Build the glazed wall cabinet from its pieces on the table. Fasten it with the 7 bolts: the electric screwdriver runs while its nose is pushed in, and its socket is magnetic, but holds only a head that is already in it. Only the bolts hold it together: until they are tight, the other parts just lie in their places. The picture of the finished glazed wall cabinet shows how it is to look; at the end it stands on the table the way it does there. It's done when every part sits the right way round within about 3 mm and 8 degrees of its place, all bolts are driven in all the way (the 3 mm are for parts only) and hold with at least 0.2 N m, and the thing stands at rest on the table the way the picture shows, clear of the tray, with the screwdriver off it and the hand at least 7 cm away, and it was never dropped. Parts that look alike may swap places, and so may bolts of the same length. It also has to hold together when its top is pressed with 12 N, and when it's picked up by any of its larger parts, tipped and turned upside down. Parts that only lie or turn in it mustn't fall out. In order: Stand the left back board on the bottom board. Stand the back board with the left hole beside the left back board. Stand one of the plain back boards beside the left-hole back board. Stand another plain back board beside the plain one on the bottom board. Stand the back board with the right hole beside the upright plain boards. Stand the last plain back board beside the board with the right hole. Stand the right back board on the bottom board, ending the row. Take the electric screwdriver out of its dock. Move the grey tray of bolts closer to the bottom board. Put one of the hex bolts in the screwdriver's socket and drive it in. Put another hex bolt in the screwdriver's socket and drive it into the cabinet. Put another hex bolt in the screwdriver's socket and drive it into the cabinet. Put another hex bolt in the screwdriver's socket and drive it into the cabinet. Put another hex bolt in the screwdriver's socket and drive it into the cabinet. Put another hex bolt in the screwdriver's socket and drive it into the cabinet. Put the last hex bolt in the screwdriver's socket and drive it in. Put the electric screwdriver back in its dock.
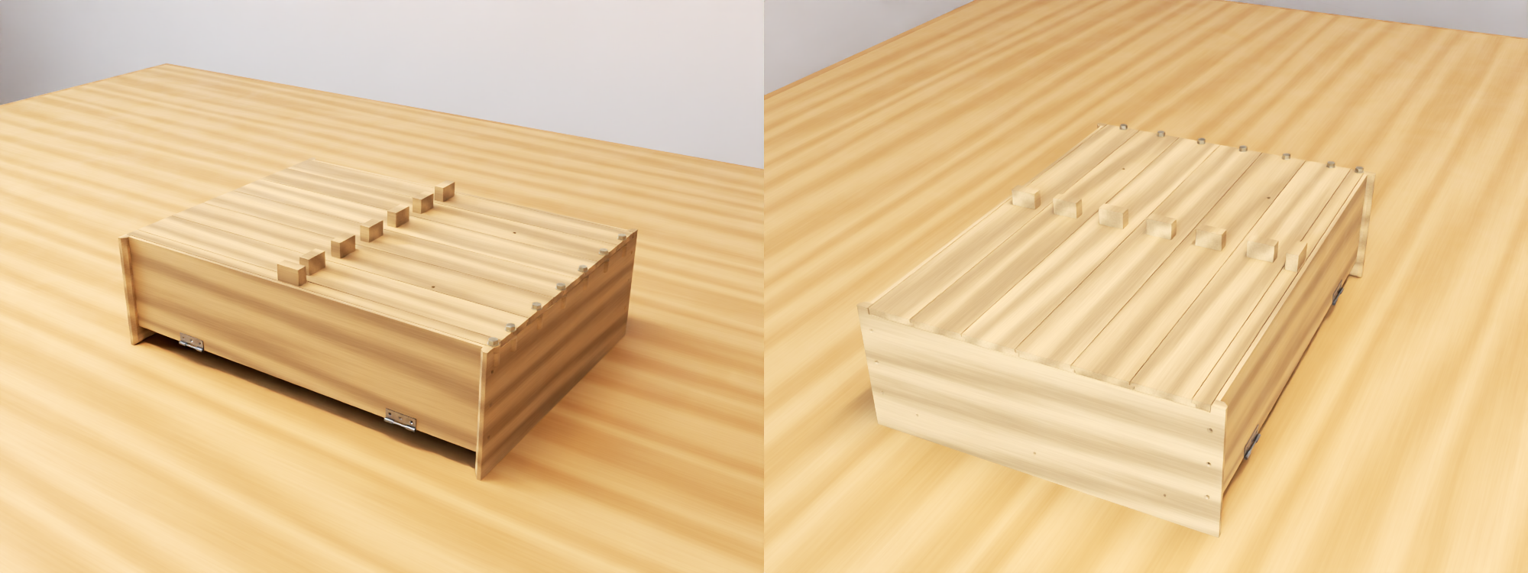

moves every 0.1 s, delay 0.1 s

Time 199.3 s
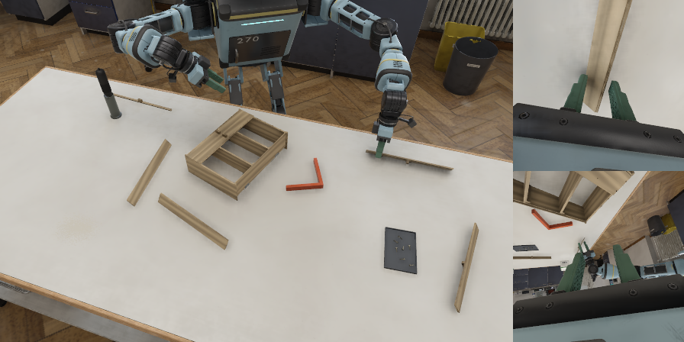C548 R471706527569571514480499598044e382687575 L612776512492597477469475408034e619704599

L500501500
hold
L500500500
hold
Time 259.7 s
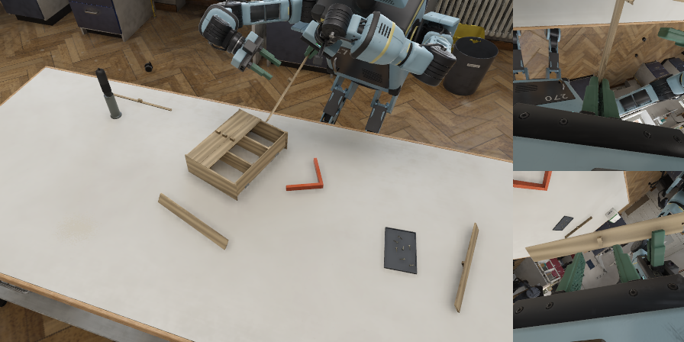C548 R515688520582547467552463577044e474688611 L542683536476580555418453533003e625669499

B499506500
hold
B499501500
hold
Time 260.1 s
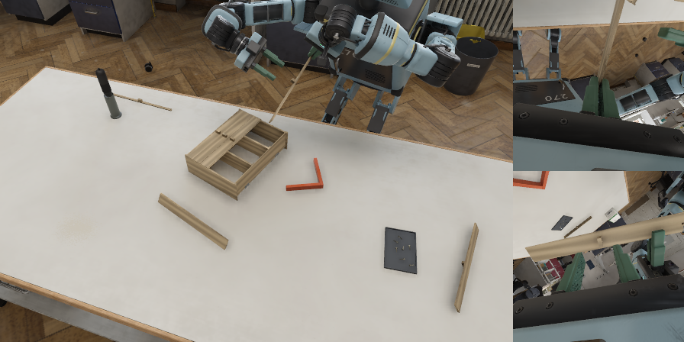C548 R517688519582547467552463577044e476688610 L544683535476580555418453533003e628669498

hold
hold
hold
hold
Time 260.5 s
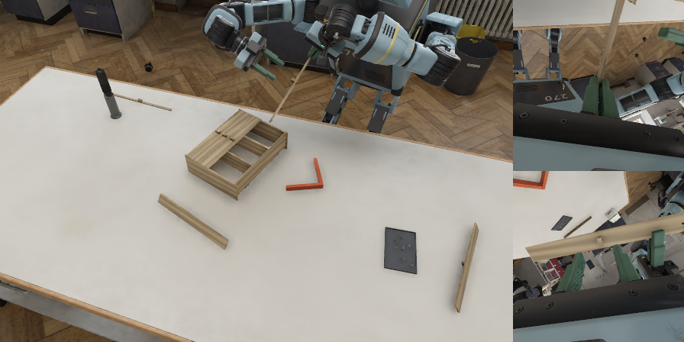C548 R517688520582547467552463577044e476688610 L544683536476580555418453533003e628669498

hold
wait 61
R501500500500500500488
R507503498
R514506496500500499485
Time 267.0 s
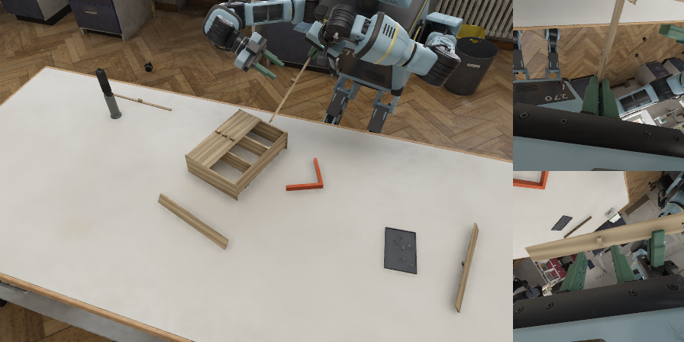C548 R518688519582547467552463577032e476688610 L544683536476580555418453533003e628669498

R518508494
R517508494501500499500
R515507495
R512506495
